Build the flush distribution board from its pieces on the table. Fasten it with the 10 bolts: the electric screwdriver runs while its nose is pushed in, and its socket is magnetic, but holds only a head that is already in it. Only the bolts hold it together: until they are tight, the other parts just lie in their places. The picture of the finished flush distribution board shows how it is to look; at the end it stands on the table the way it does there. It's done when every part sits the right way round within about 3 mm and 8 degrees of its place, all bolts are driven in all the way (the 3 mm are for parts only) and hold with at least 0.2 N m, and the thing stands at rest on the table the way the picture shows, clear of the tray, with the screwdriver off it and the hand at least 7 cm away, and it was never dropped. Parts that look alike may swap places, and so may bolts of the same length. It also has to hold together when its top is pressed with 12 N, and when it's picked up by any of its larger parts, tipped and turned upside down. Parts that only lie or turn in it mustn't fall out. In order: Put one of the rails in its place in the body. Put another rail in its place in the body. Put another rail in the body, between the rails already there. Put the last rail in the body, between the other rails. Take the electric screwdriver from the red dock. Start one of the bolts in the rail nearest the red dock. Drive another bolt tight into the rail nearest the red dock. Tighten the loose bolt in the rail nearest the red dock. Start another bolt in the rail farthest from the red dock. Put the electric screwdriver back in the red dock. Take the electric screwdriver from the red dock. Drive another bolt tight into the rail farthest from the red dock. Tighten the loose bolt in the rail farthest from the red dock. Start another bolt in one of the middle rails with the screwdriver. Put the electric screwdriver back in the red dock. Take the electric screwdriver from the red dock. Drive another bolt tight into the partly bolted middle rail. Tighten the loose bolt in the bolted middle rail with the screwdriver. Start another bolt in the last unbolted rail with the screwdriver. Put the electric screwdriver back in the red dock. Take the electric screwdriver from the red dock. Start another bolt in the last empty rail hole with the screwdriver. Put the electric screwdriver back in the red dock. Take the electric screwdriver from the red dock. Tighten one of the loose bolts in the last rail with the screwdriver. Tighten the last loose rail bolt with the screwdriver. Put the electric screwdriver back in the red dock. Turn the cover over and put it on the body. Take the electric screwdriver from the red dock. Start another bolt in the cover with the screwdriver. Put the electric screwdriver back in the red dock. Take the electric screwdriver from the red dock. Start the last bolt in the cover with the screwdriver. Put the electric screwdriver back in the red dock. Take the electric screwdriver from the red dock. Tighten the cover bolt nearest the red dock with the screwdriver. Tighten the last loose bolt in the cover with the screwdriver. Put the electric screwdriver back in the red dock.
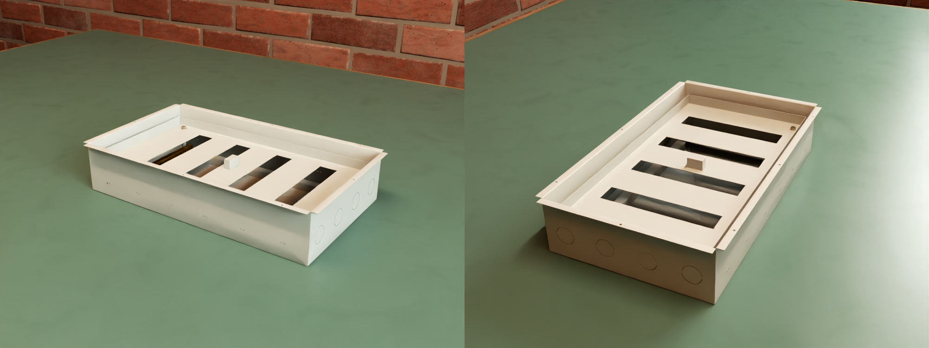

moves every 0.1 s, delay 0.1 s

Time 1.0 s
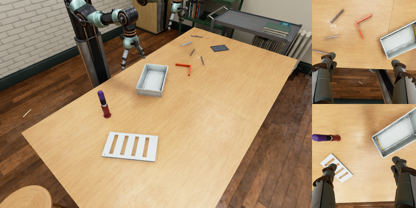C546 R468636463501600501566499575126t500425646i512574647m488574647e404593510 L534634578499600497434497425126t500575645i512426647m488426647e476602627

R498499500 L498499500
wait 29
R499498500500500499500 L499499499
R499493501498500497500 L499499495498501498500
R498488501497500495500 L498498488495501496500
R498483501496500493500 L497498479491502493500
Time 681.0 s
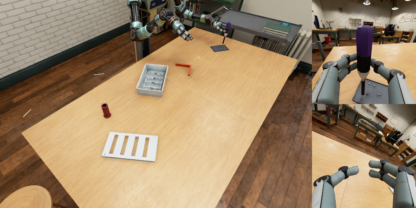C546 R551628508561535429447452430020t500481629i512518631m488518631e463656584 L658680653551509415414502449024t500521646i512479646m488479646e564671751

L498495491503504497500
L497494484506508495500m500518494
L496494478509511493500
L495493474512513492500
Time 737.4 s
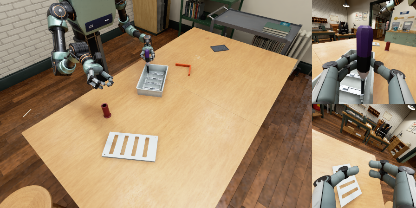C546 R444628401560535428446452431020t500481629i512518631m488518631e357656478 L482684545499509400400502501024t500520645i512479646m488479646e428671662

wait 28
Lt500476490
hold
hold
hold
hold
hold
hold
hold
hold
L499499501
L499498501
L500497501
L500496501
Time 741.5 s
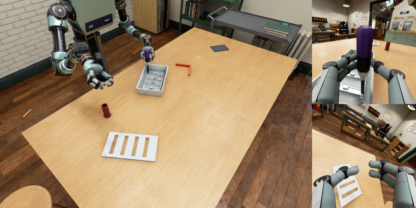C546 R444628401560535428446452431020t500481629i512518631m488518631e358656478 L482684545499510400400502501024t500520646i512479646m488479646e428670662

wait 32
Li500518494
hold
hold
hold
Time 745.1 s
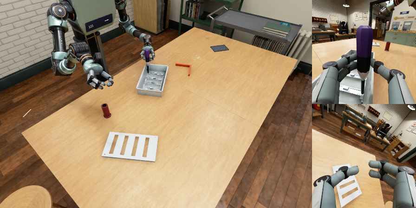C546 R444628401560535428446452431020t500481629i512518631m488518631e357656478 L482683545499510400400502501024t500520646i512479646m488479646e429670663

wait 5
L499499500
hold
L499499501
L499500501
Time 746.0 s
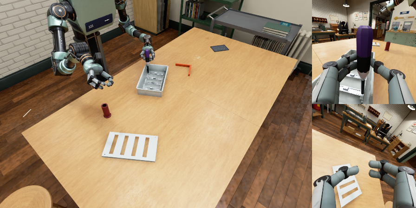C546 R444628401560535428446452431020t500481629i512518631m488518631e357656478 L482683545499510400400502501024t500520646i512479646m488479646e429670662

L499501501
L499501501
L499501501
hold
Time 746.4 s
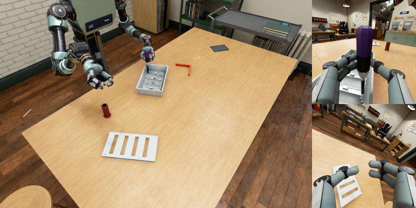C546 R444628401560535428446452431020t500481629i512518631m488518631e357656478 L482684545499509400400502501024t500520646i512479646m488479646e428671662

Lm500519493
hold
hold
hold
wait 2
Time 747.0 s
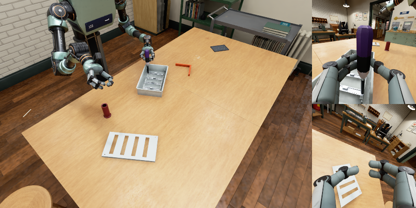C546 R444628401560535428446452431020t500481629i512518631m488518631e358656478 L482684545499509400400502501024t500520646i512479646m488479646e428671662

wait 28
Lt500477490
hold
hold
hold
L499502501
L499504501
L500505502
L500505502
hold
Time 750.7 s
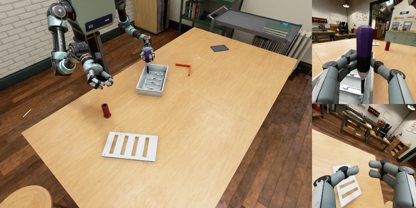C546 R444628401560535428446452431020t500481629i512518631m488518631e358656478 L482685545499509400400503501024t500520646i512479646m488479646e428671662

hold
hold
hold
hold
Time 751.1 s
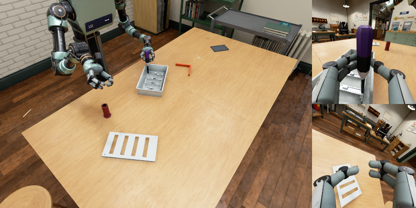C546 R444628401560535428446452431020t500481629i512518631m488518631e358656478 L482685545499509400400503501024t500520646i512479646m488479646e428671661

hold
hold
hold
L500503502
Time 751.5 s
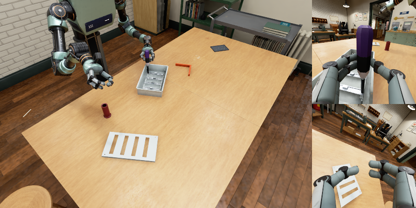C546 R444628401560535428446452431020t500481629i512518631m488518631e358656478 L482685545499509400400503501024t500520646i512479646m488479646e428671661

hold
hold
L499503501
hold
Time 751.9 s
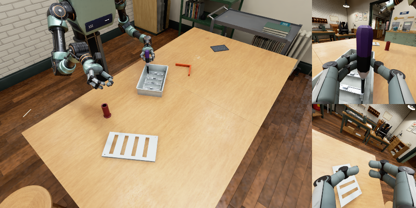C546 R444628401560535428446452431020t500481629i512518631m488518631e358656478 L482685546499509400400502501024t500520646i512479646m488479646e428671662

hold
hold
Li500518493
L500503501
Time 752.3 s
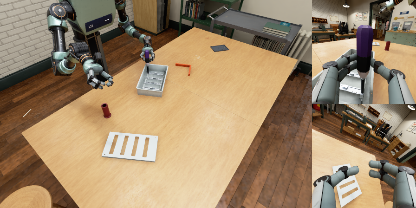C546 R444628401560535428446452431020t500481629i512518631m488518631e358656478 L482685545499509400400503501024t500520646i512479646m488479646e428671661

hold
hold
hold
L499503502
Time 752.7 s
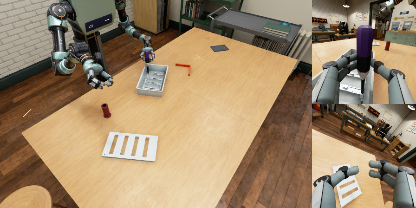C546 R444628401560535428446452431020t500481629i512518631m488518631e358656478 L482685545499509400400502501024t500520646i512479646m488479646e428671661

hold
L500503501
L500503501
hold
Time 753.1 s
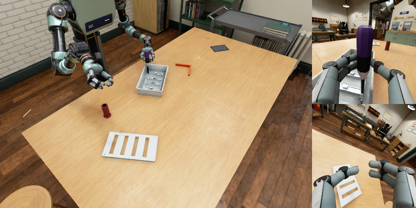C546 R444628401560535428446452431020t500481629i512518631m488518631e358656478 L482685545499509400400503501024t500520646i512479646m488479646e428671661

hold
hold
L500503502
Li500517494
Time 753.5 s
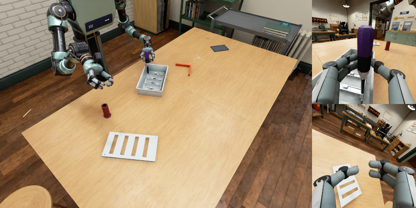C546 R444628401560535428446452431020t500481629i512518631m488518631e358656478 L482685545499509400400503501024t500522646i512480645m488481645e428671661

Lt500474488i500514496m500515495
Li500516495
L500503501
Lt500476490m500518493
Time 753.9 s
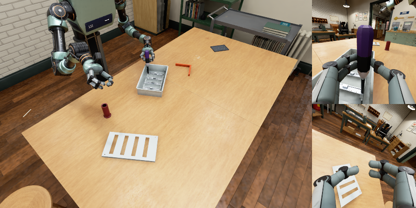C546 R444628401560535428446452431020t500481629i512518631m488518631e358656478 L482686545499509400400502501024t500520646i512479646m488479646e428671661

Li500518494
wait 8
L500501502
L499499501
L499498501501499500500
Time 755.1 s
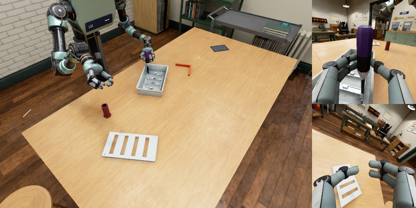C546 R444628401560535428446452431020t500481629i512518631m488518631e358656478 L482685545499509400400502501024t500520646i512479646m488479646e428671661

L499498501500497500500
L499498501500496500500
L499498501500496500500
hold
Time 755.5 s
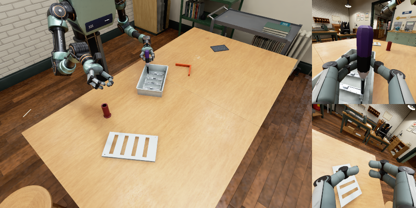C546 R444628401560535428446452431020t500481629i512518631m488518631e358656478 L482685545503510400400502498024t500520646i512479646m488479646e426671661

L499498500500500500500
L500497500500502500500
L500497501500503500500
L500496501
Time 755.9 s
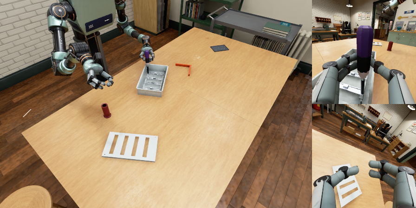C546 R444628401560535428446452431020t500481629i512518631m488518631e358656478 L482685545503510401400502497024t500520646i512479646m488479646e425671661

L500495500499501500500
L499495500
L499497501500501500500
hold
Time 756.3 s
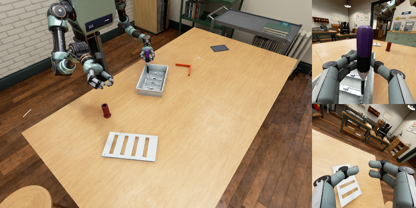C546 R444628401560535428446452431020t500481629i512518631m488518631e357656478 L482683545501509400400502499024t500520646i512479646m488479646e427671661

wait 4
Li500518493
hold
hold
hold
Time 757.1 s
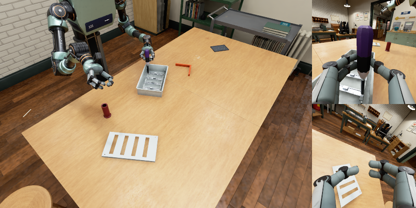C546 R444628401560535428446452431020t500481629i512518631m488518631e357656478 L482683545500510400400502500024t500520646i512479646m488479646e427671662

hold
hold
hold
hold
hold
hold
hold
hold
hold
hold
Lm500518494
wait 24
L500497500
L501496500
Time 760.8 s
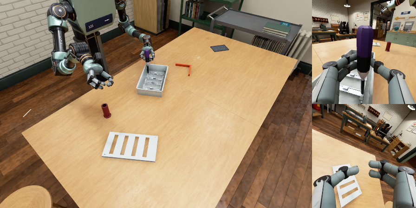C546 R444628401560535428446452431020t500481629i512518631m488518631e357656478 L482683545500510400400502500024t500520646i512479646m488479646e427671662

L506494500
L513493499
L521495497
L528497496
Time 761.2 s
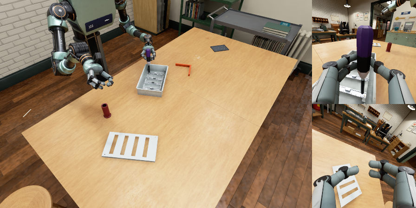C546 R444628401560535428446452431020t500481629i512518631m488518631e357656478 L485681544500510400400502500024t500520646i512479646m488479646e431671662

L533497495
L535498494
L534499494
L531499495
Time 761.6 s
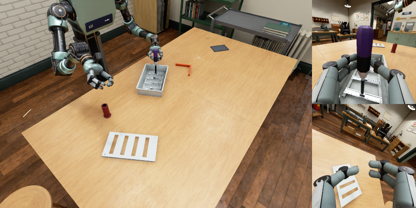C546 R445628401560535428446452431020t500481629i512518631m488518631e357656478 L499681542500509400400502500024t500520646i512479646m488479646e443672657

L526500496
L519501498
L511502499
L504502500
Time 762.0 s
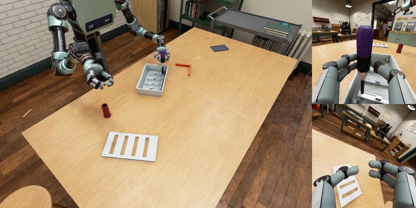C546 R445628401560535428446452431020t500481629i512518631m488518631e357656478 L511682540500509400400502500024t500520646i512479646m488479646e451672651

hold
hold
hold
hold
Lm500519493
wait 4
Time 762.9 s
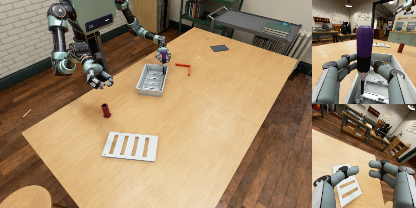C546 R445628401560535428446452431020t500481629i512518631m488518631e357656478 L512683539500510400400502500024t500520646i512479646m488479646e452672650

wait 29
L500499501
L500500501
L499501501
L499501501
L499502501
L499502501
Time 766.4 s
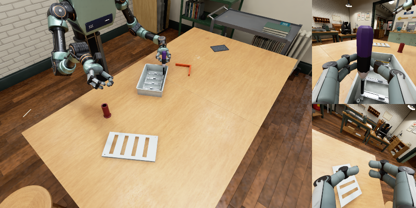C546 R445628401560535428446452431020t500481629i512518631m488518631e357656478 L512684540500509400400502500024t500520646i512479646m488479646e452672650

L499503501
L499505501500500500500
L500506501
L500506502
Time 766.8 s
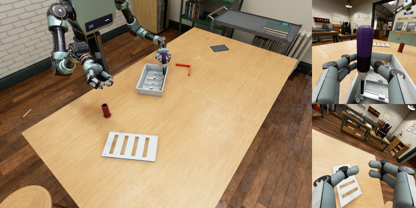C546 R444628401560535428446452431020t500481629i512518631m488518631e357656478 L512684539500509400400502500024t500520646i512479646m488479646e451672650

hold
hold
hold
hold
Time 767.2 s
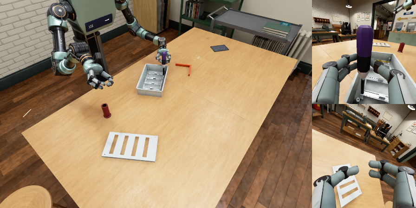C546 R444628401560535428446452431020t500481629i512518631m488518631e357656478 L512685539500509400400502500024t500520646i512479646m488479646e451673649

hold
hold
L500504502
hold
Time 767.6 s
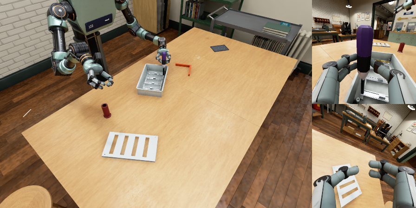C546 R444628401560535428446452431020t500481629i512518631m488518631e357656478 L512685539500509400400502500024t500520646i512479646m488479646e451673649

L499503501
hold
hold
L499503502i500515496m500514496
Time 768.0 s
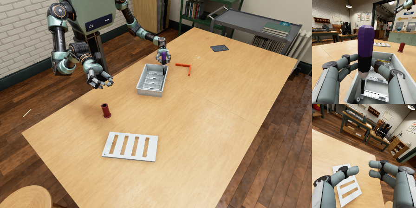C546 R444628401560535428446452431020t500481629i512518631m488518631e357656478 L513685539501509400400502499024t500523647i512481645m488481644e451673649

Lt500474488m500515495
Lt500475489i500517494m500517494
hold
hold
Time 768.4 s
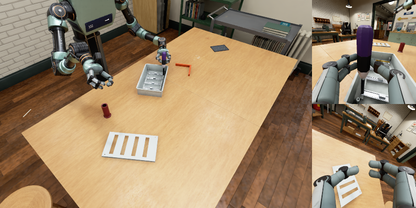C546 R444628401560535428446452431020t500481629i512518631m488518631e357656478 L512685539500509400400502500024t500520646i512479646m488479646e451673649

hold
L499504502
hold
hold
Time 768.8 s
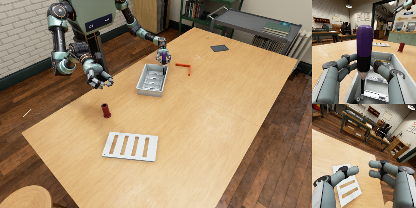C546 R444628401560535428446452431020t500481629i512518631m488518631e357656478 L512686539500509400400502500024t500520646i512479646m488479646e451673649

hold
hold
hold
hold
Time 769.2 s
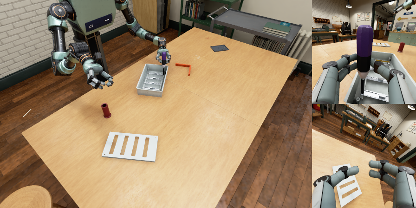C546 R444628401560535428446452431020t500481629i512518631m488518631e357656478 L512686539500508400400502500024t500520646i512479646m488479646e451673649

hold
hold
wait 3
L500501501
L500499501
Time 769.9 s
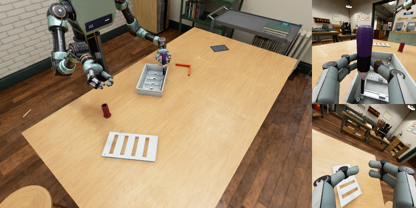C546 R444628401560535428446452431020t500481629i512518631m488518631e357656478 L512686539500509400400502500024t500520646i512479646m488479646e451673649

L499499501501499500500
L499499501500497500500
L499499501500496500500
L499499501500496500500
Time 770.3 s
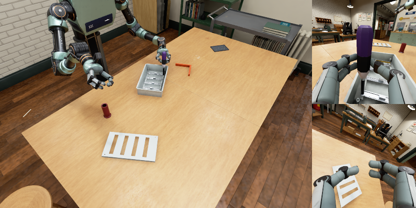C546 R445628401560535428446452431020t500481629i512518631m488518631e357656478 L512685539503509400400502497024t500520646i512479646m488479646e451673650

L499499501500498500500
L499498500500501500500
L499498500500502500500
L500497500500503500500
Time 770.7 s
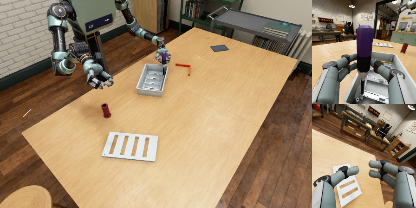C546 R444628401560535428446452431020t500481629i512518631m488518631e357656478 L512685539504509401400502496024t500520646i512479646m488479646e449673650

L500496501
L499495501
L499495500499501500500
L499495500
